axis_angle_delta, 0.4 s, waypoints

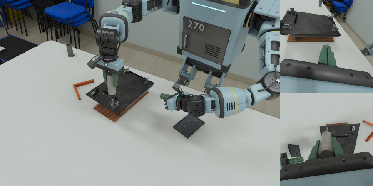R 643 -151 266, 0 0 -100, 19 -98 0, 33. L 463 14 154, -23 -87 -44, -97 25 0, 2. Base. Camera 1107 371 826, -59 -46 -67, -63 77 3

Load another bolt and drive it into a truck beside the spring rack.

right position: -0.1 -0.1 0.3; rotation: -0.02 0.01 1.00 1.8; gripper: 0.1
left position: 0.0 0.0 0.0; gripper: 0.0
base: 0.0 0.0 0.0
